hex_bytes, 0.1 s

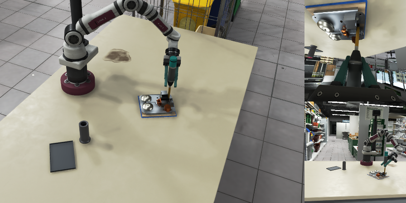R 150 932 1247, -3 57 -82, 100 0 -4, 33. Camera 1820, 4 64 77, 100 -7 0

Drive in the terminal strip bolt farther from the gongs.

7F58017F9800800800FFF
